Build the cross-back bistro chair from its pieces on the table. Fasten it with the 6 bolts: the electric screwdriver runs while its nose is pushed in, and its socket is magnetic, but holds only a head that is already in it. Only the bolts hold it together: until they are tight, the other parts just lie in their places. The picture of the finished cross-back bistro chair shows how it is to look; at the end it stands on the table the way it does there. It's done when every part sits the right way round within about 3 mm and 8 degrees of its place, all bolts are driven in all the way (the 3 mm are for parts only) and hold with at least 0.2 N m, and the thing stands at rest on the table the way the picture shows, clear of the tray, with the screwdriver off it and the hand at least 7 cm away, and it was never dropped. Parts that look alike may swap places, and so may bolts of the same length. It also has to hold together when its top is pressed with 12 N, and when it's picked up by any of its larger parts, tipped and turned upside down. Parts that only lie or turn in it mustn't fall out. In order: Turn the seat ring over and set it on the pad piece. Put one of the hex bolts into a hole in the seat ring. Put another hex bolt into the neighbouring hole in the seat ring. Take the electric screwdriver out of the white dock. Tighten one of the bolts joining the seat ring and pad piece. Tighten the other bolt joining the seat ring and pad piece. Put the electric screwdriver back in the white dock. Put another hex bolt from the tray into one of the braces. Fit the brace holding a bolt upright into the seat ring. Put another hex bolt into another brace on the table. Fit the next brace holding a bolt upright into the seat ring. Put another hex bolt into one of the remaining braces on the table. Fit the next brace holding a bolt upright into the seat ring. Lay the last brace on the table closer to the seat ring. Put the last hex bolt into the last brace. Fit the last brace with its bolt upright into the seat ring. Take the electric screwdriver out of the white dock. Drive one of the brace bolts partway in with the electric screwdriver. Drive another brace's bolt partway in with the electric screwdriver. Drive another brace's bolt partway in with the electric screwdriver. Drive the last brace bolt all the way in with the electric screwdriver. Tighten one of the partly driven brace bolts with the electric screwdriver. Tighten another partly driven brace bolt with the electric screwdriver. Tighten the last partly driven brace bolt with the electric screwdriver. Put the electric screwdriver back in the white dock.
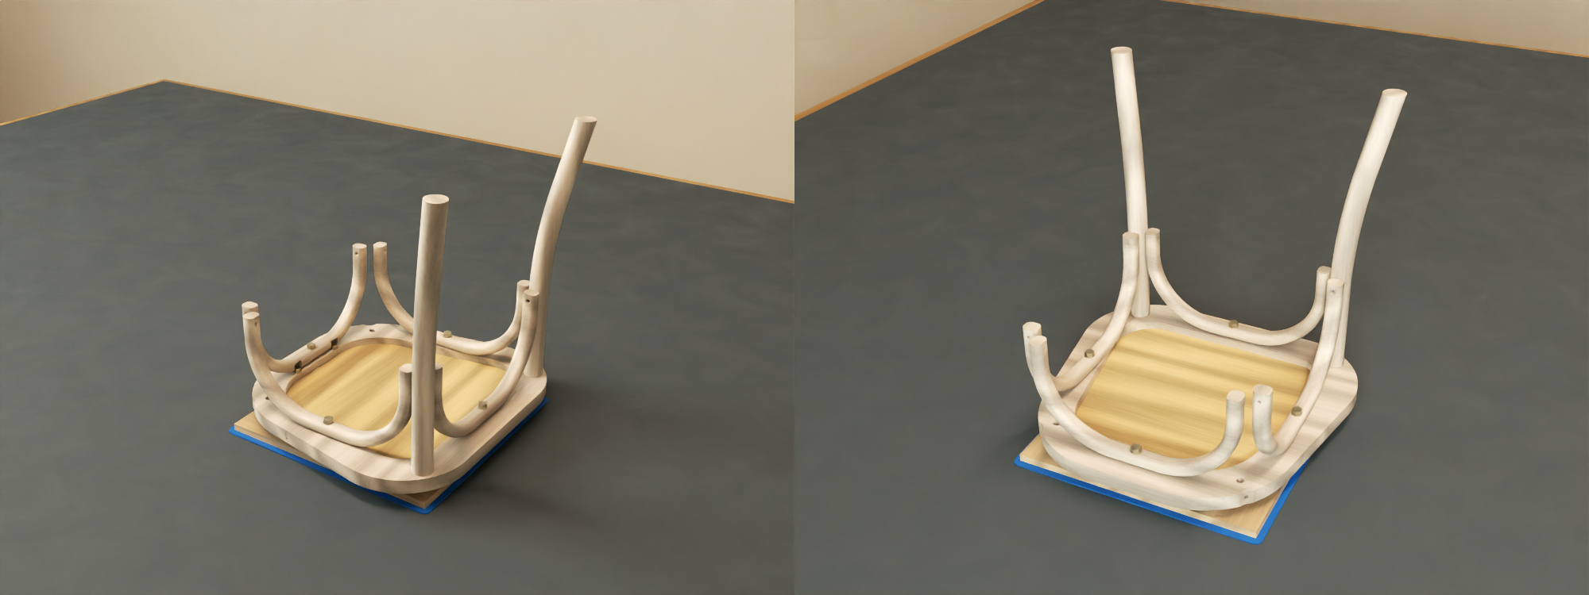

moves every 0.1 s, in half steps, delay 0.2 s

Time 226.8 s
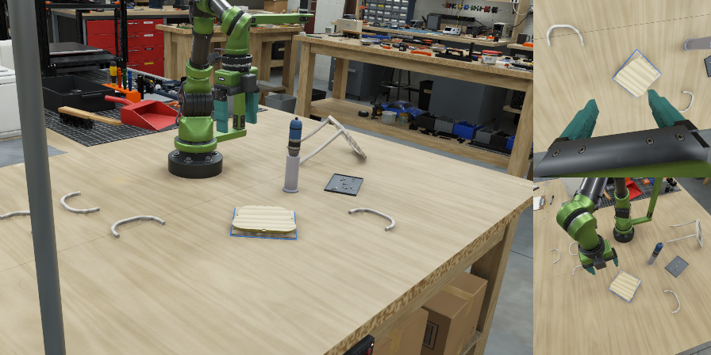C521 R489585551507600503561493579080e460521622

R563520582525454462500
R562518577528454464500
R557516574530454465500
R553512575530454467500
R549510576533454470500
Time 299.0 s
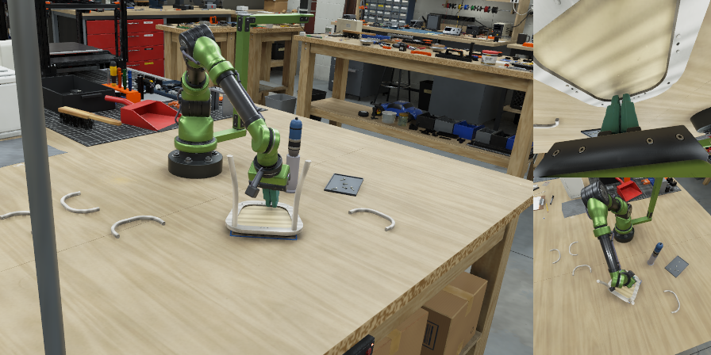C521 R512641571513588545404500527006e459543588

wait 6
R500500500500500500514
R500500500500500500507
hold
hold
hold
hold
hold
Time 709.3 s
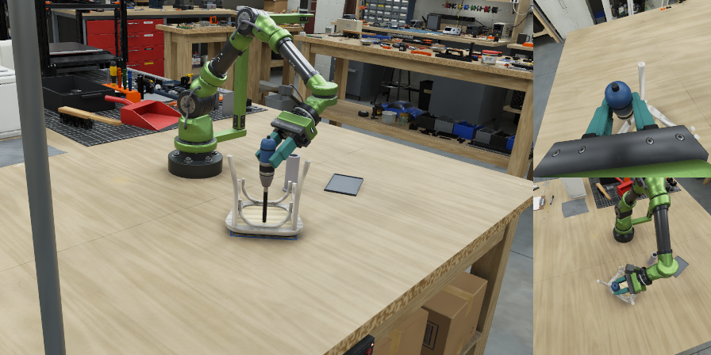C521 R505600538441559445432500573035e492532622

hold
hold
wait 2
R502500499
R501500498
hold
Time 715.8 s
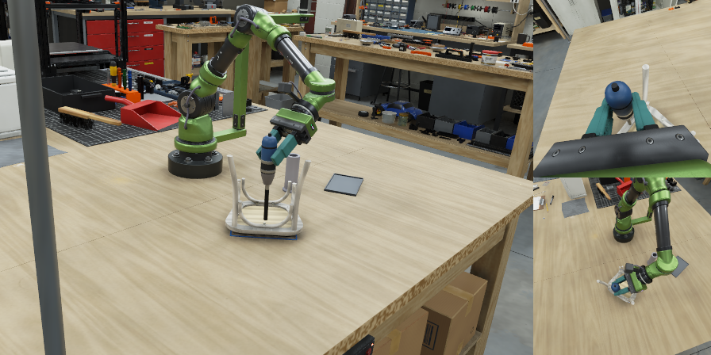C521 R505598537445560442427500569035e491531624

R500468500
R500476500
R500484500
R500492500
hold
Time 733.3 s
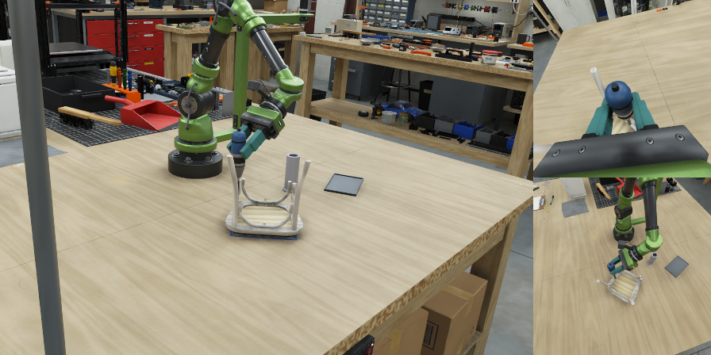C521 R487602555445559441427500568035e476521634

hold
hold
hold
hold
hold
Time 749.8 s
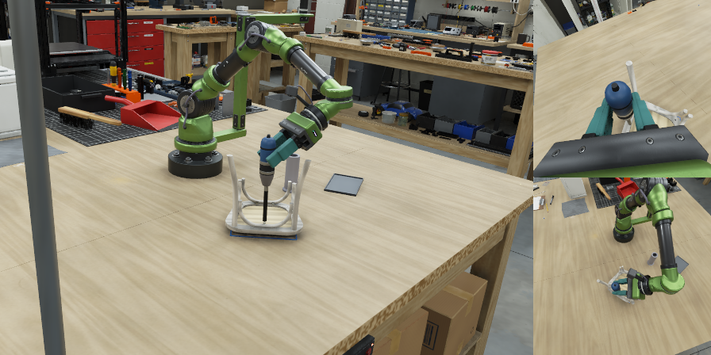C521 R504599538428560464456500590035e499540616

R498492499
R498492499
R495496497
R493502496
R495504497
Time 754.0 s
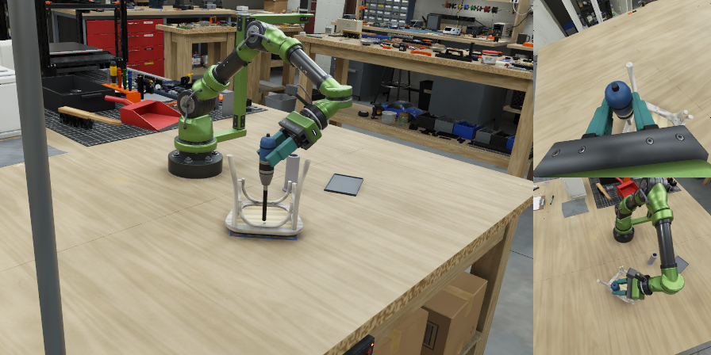C521 R504599538428559464456500590035e499540616

hold
hold
hold
hold
R500500500
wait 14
R502498501
hold
hold
hold
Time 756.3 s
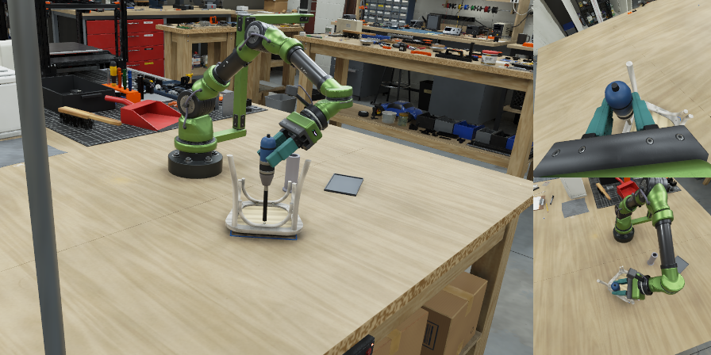C521 R504599538428560464456500590035e499540616

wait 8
R500504500
R500510500
R500508500
hold
hold
hold
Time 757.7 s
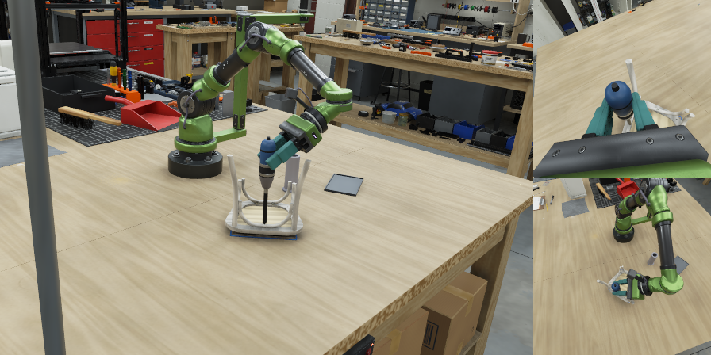C521 R504601538428559464456501590035e499541615

hold
hold
hold
hold
hold
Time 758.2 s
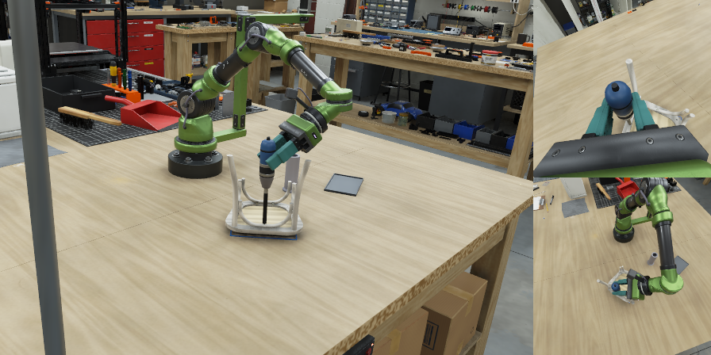C521 R504601538428559464456500590035e499541615

R502502499
R502506499
R501510502
hold
hold
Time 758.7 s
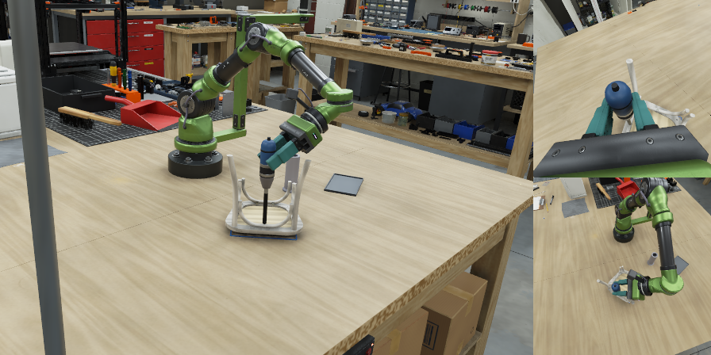C521 R504601538428559464456500590035e500541615

R500506500
hold
R500508500
hold
hold
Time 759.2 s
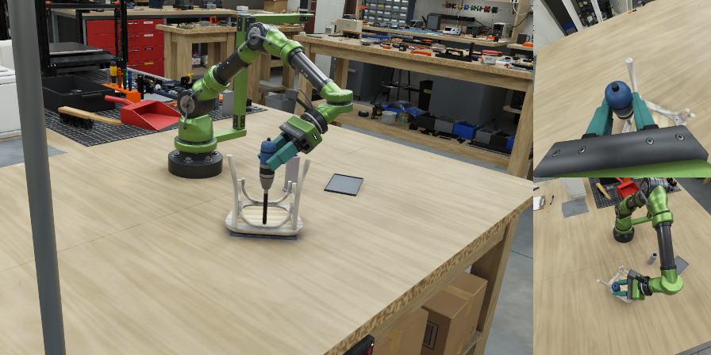C521 R504602538428559464456500590035e500541615

hold
R500508500
hold
hold
R501508502
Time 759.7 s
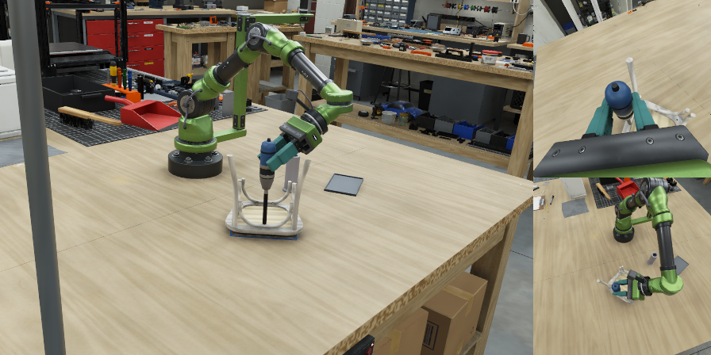C521 R504602538428559464456500590035e500541615

hold
hold
R500508500
hold
hold
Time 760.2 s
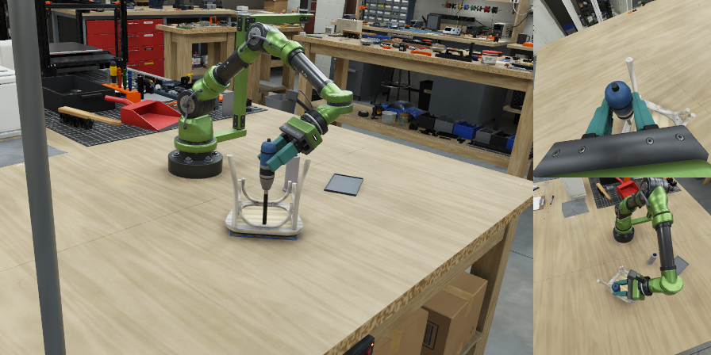C521 R505602538428559464456500590035e500541615

R500508500
hold
hold
R501510502
hold
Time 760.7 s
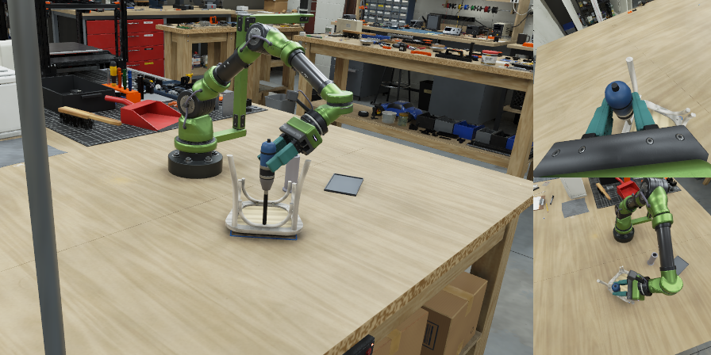C521 R505602538428559464456500590035e500542615

R499508502
hold
hold
hold
hold
hold
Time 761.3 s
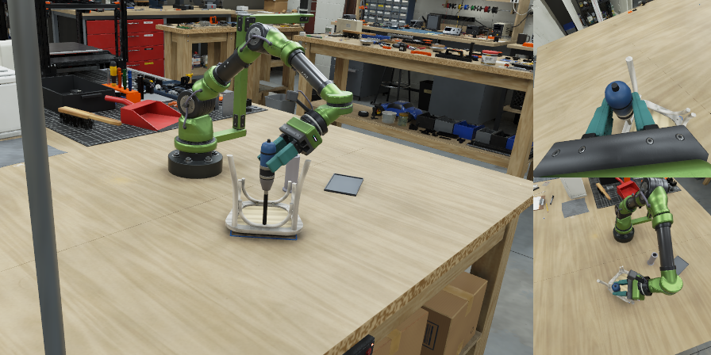C521 R505602538428559464456500590035e500542615

R500510500
hold
hold
hold
hold
Re512504513
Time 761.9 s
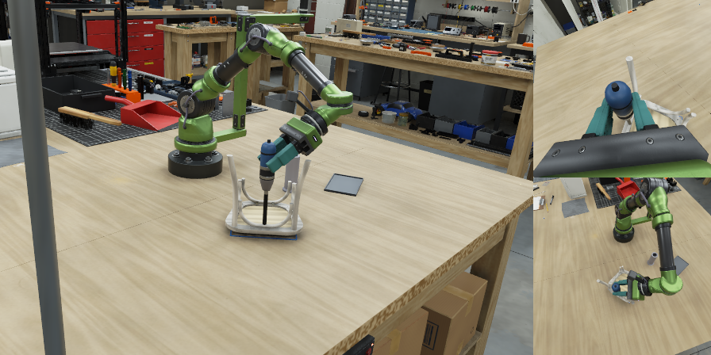C521 R505603538428559464456500590035e500542615

R498506501500496500500
R500502500500488500500
R500498500500486500500
R500496500
R498490501
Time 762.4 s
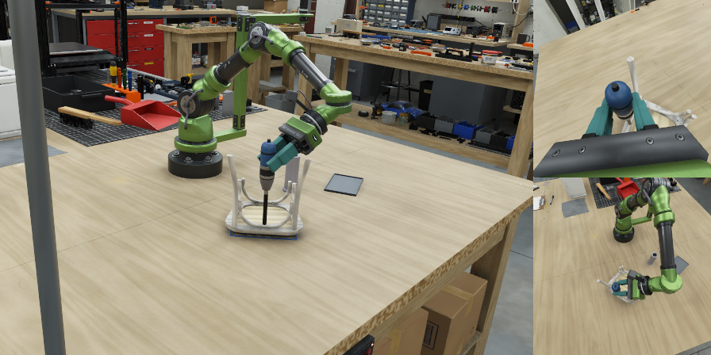C521 R505602538429559461452500588035e500541618

R500480500
R500470500
R502468501500500500500
R501466502
R501468502
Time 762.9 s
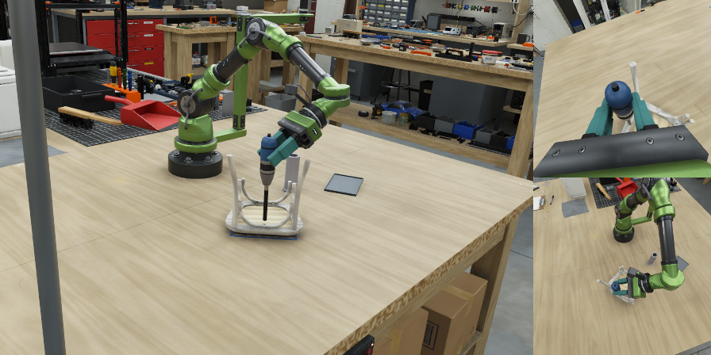C521 R505598538431559459449500586035e499539619

R500474500
R502482499
R502490499
hold
hold
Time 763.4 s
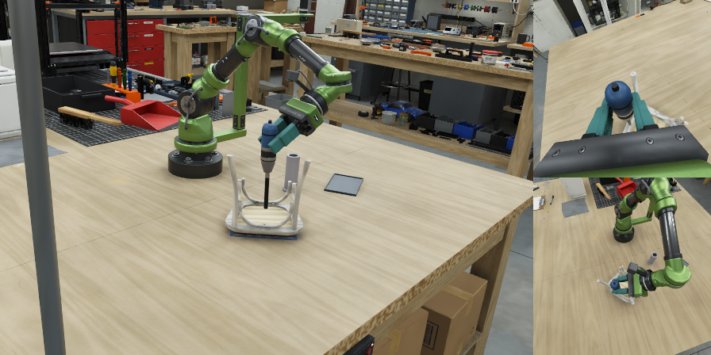C521 R505591538431559459449500586035e498537620

hold
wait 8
R503498503
R509496510
R520496520500502500500
R533498530500504500500
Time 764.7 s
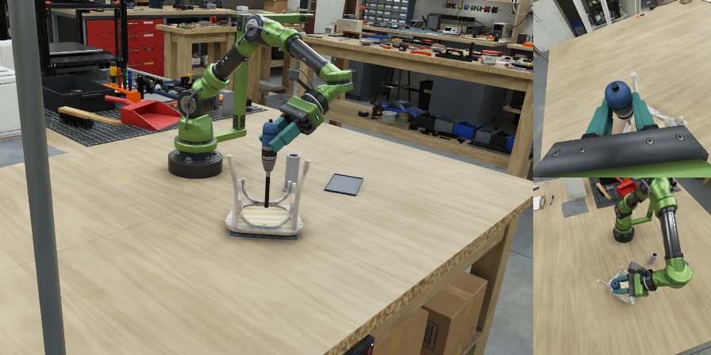C521 R505591539431559459449500586035e498537620

R544502542500504500500
R549506551500506500500
R547510552500506500500
R540514543500504500500
R531518529
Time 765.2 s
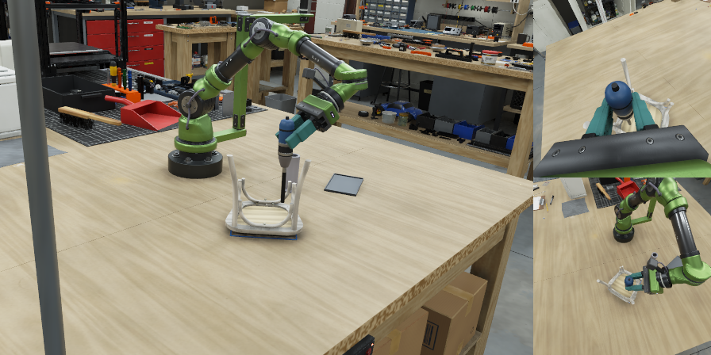C521 R516591549429560462453500588035e502539624

R514520515501502502500
R503518505
R501510502
hold
hold
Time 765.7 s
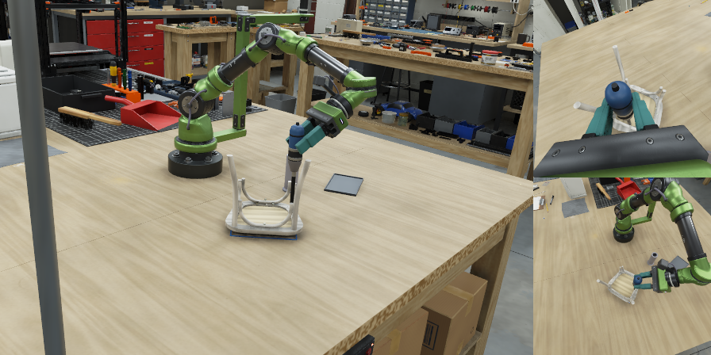C521 R521596555428559463454500589035e506542626

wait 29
R502502501
R504508501
R505510503
R505510503
R507510504
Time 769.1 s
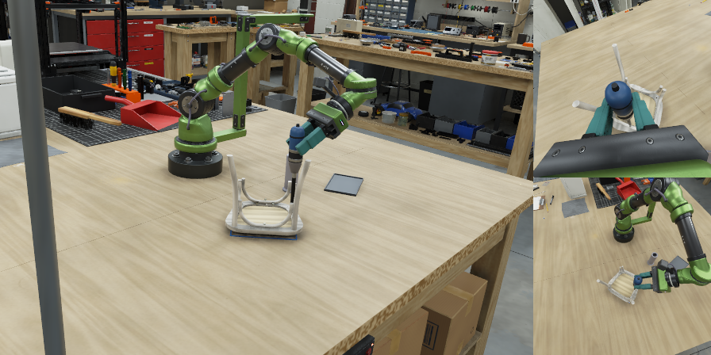C521 R521597555428559463454500589035e506543625

R505508503
hold
R500500500
hold
hold
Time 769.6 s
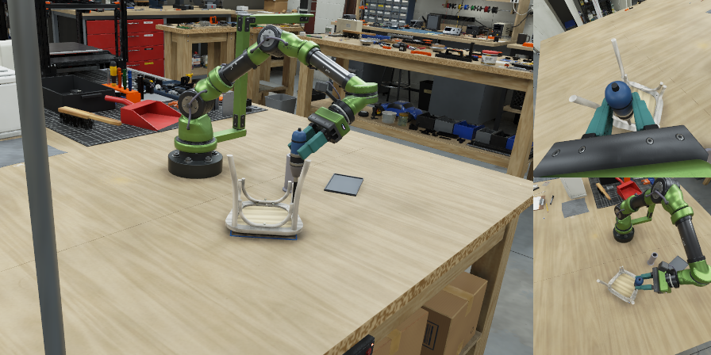C521 R523600555428559463454500589035e507544625

hold
hold
hold
hold
hold
hold
hold
R499500498
hold
hold
hold
R500498500
hold
hold
hold
hold
hold
hold
hold
R501498502
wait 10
R500502500
R500506500
hold
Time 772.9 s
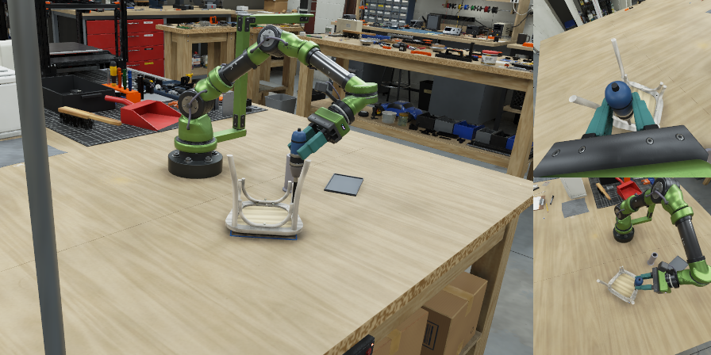C521 R522600555428559463454500589035e507544625

hold
hold
hold
hold
hold
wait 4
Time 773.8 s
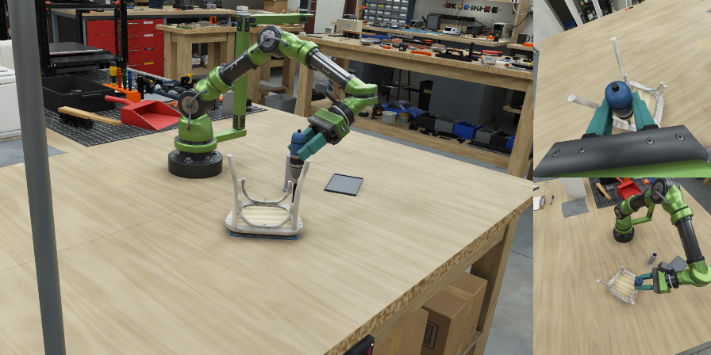C521 R522601555428559463454500589035e507544625

R500502500
hold
hold
hold
hold
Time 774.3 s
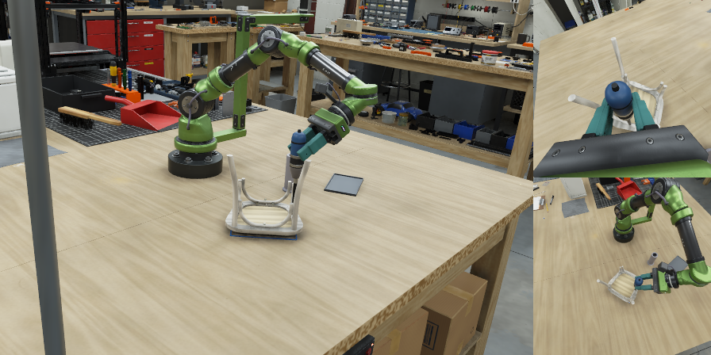C521 R523601555428559463454500589035e507544625

hold
hold
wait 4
R500496500
R498492501
R498486501
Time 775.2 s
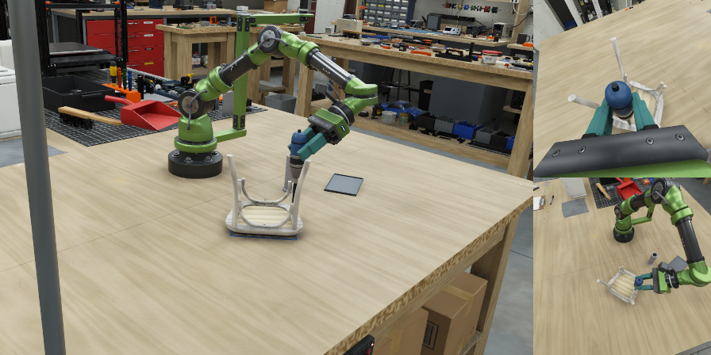C521 R523601555428559463454500589035e508544625

R500484500
R502486499
R501490498
R501490498499494498500
R501492498499486498500
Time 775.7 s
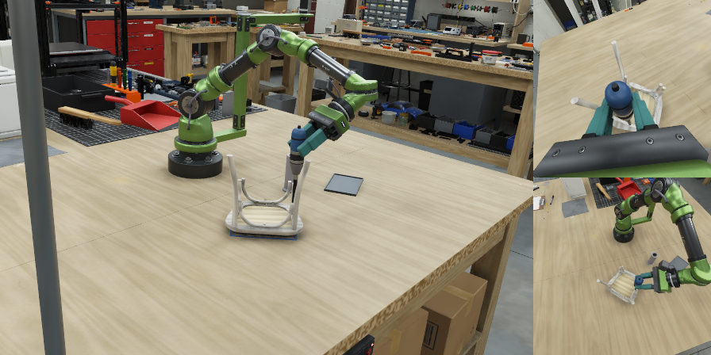C521 R522598555428559464454500589035e507543626

R501494498501476498500
R499496496502466499500
R498496494500458500500
R500496494500454500500
R503498495500458500500
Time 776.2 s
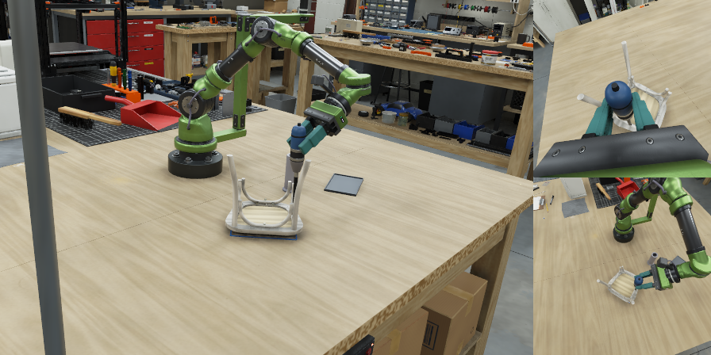C521 R522596554437561452440500580035e501537629

R503498495498466501500
R501500498499476502500
R500502500499486502500
R500500500498494501500
hold
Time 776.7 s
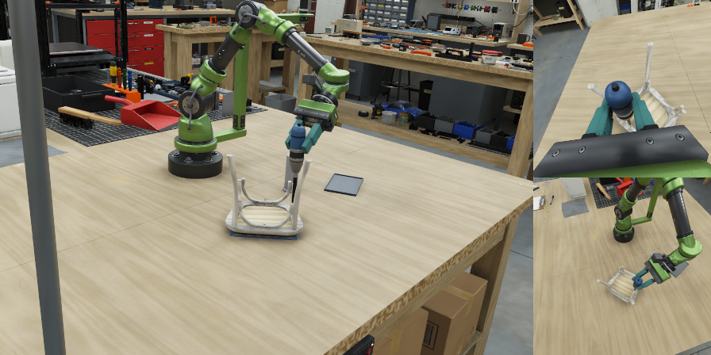C521 R522596553457560433416500554035e491528633

R500498500500500500500
hold
hold
hold
hold
R500500500
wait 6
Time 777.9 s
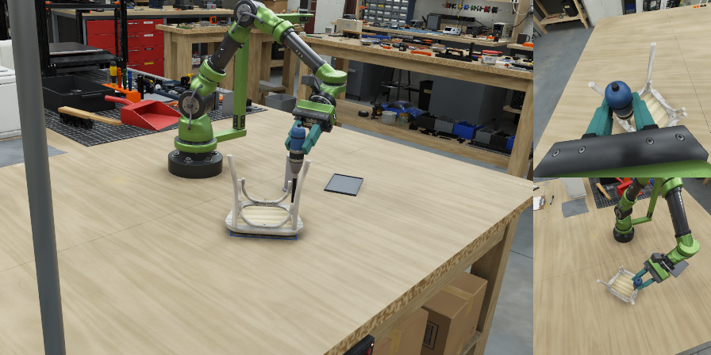C521 R522597553459559431414500552035e490528634

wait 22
R501500502
R501506504
R503508505
R504508507
R504508507
R501508504
hold
R500502500
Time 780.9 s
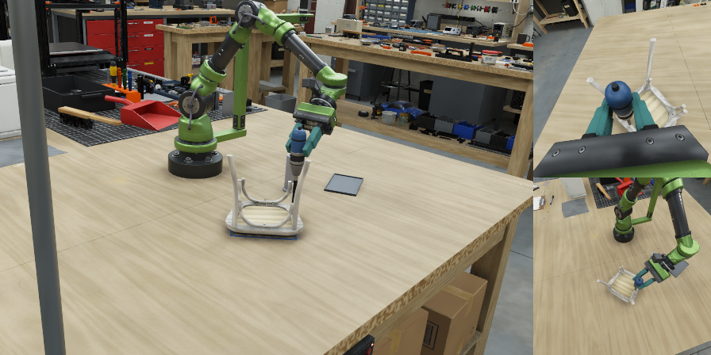C521 R523599554459559431414500552035e491528634

R500500500
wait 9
R501498502
hold
hold
R500498500
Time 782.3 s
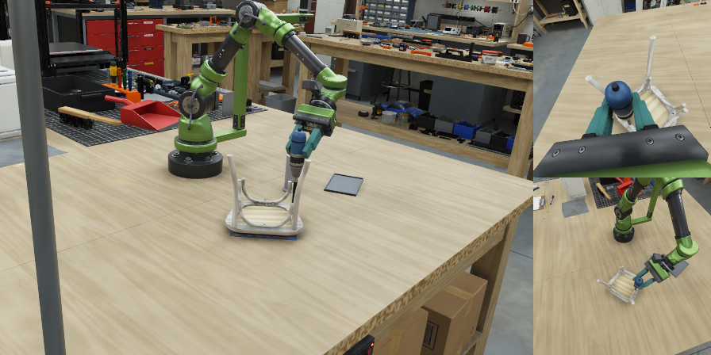C521 R523600555459559431414500552035e491528634

hold
hold
hold
R500498500
hold
hold
R498504501
R498506501
R498504501
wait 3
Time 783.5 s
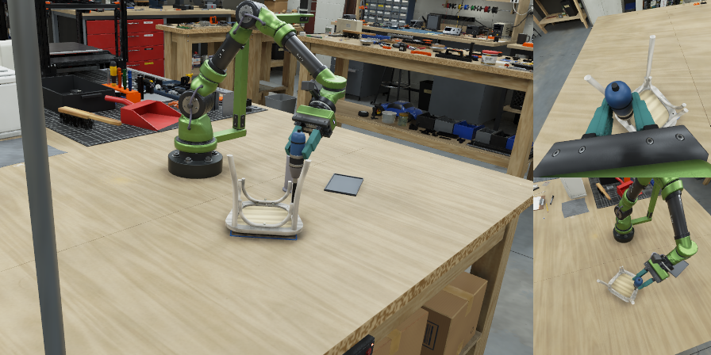C521 R523600555459559431414500552035e491528634

hold
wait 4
R500502500
hold
R498502501
hold
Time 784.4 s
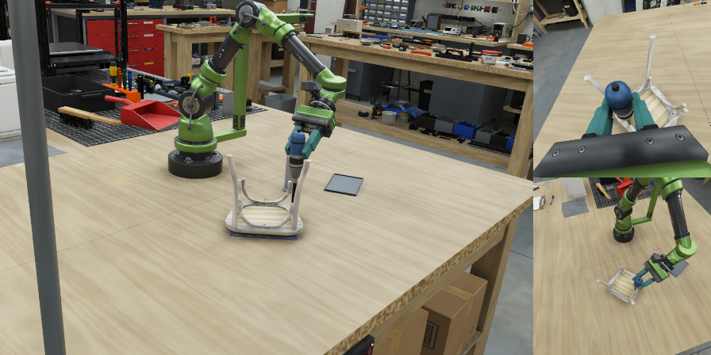C521 R523600555459559431414500551035e491528634

hold
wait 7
R500498500
R502496499
R504496499
hold
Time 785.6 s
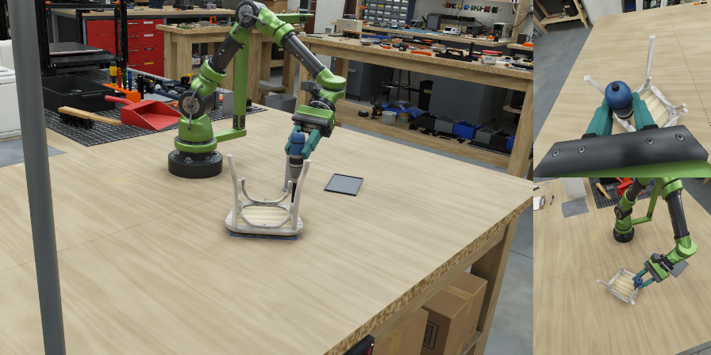C521 R523600555459559431414500552035e491528634

hold
hold
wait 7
R500496500
R500494500
hold
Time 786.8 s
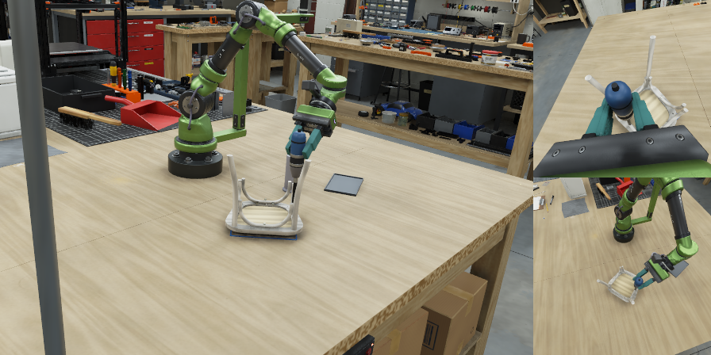C521 R523600555459559431414500552035e491529634

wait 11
R502498501
hold
hold
hold
hold
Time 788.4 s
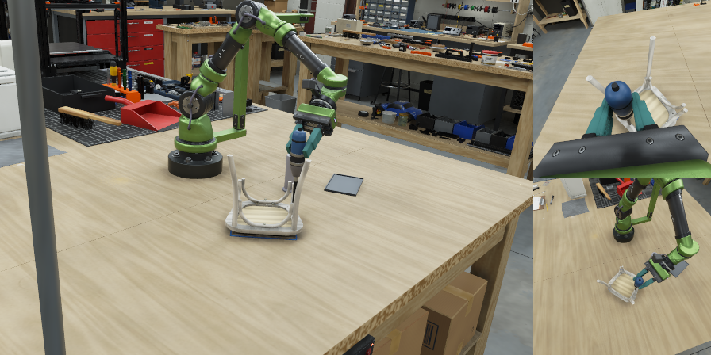C521 R523599555459559431414500552035e491528634

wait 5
R500500500
R500506500
R498510501
hold
hold
hold
R500498500
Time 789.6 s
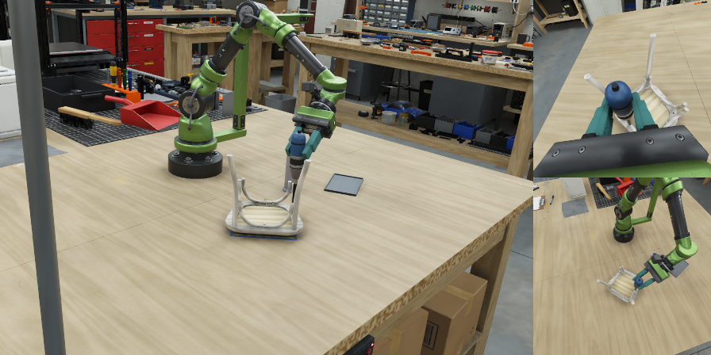C521 R523601555459559431414501552035e492529634

hold
hold
hold
hold
hold
R500502500
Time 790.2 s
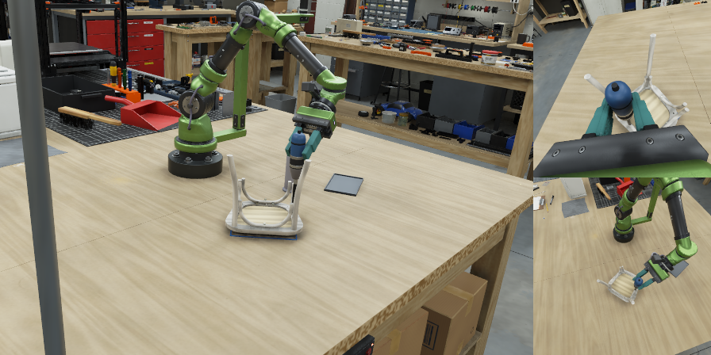C521 R523601555459559431414500552035e492529634

R500506500
R500510500
hold
hold
hold
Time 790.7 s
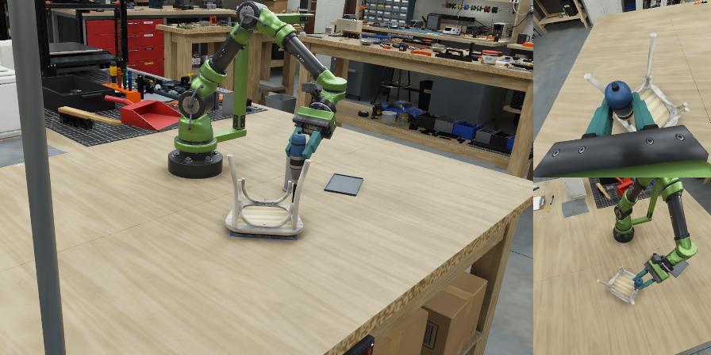C521 R523602554459559431414500552035e492529634

hold
hold
R498508501
hold
hold
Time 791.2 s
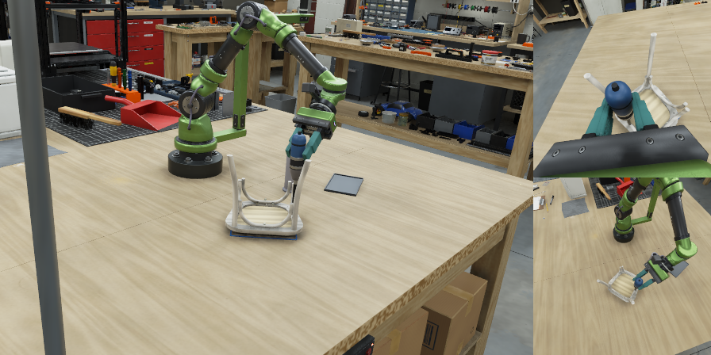C521 R523602554459559431414500551035e492529634

hold
R500508500
hold
hold
hold
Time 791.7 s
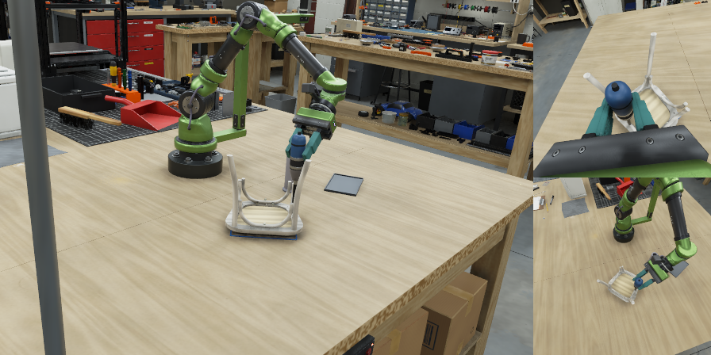C521 R523602554459559431414500551035e492529634

R498508501
hold
hold
hold
R500508500
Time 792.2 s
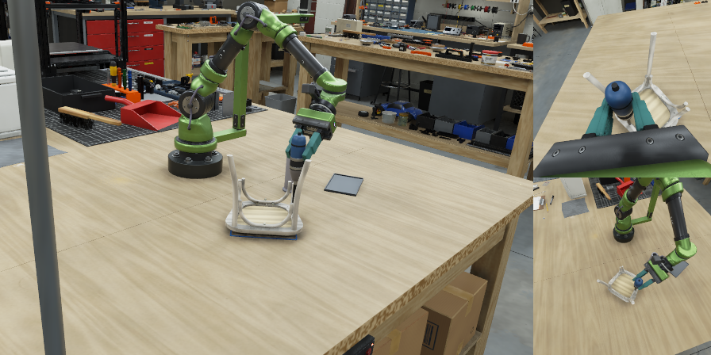C521 R523602554459559431414500551035e492529634

hold
hold
R498508501
hold
hold
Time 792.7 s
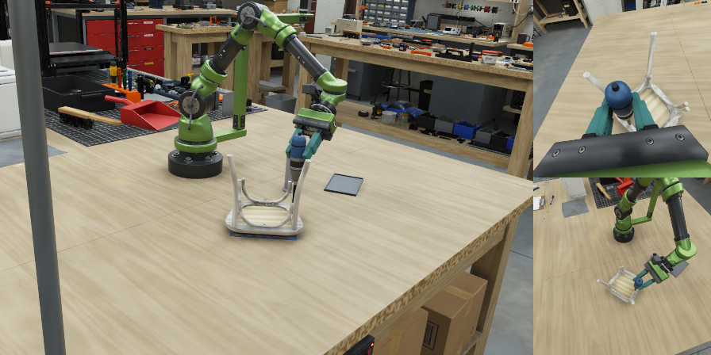C521 R523602554458559431414500551035e493529633

hold
hold
hold
hold
hold
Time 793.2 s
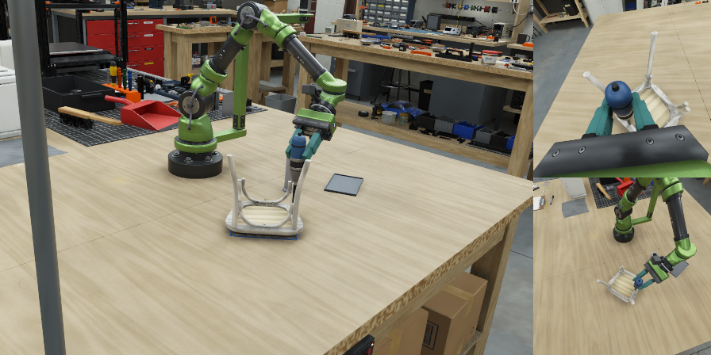C521 R523602554459559430414500551035e492529634

hold
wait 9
R500506500500496500500
R500502500500488500500
R500498500500488500500
R500494500500494500500
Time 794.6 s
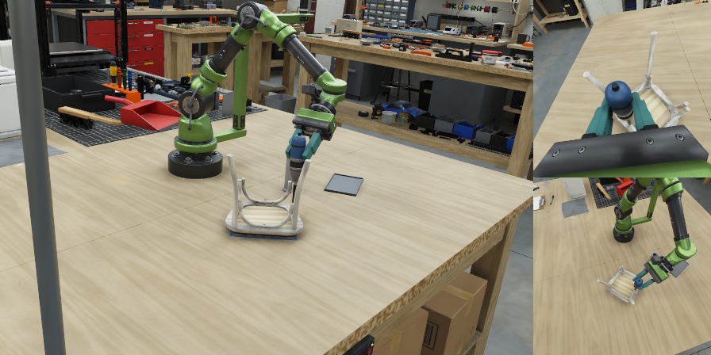C521 R523602554459559431414500551035e492529634

R500490500
R500480500
R500470500
R500466500
R500466500
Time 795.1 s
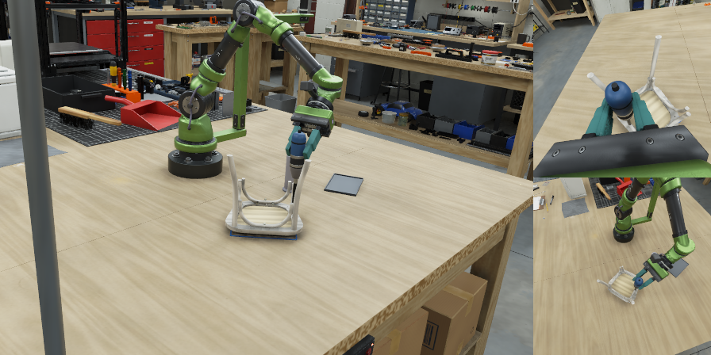C521 R523600554463559428411500546035e489527634

R502468499
R500474500
R500482500
R500488500
hold
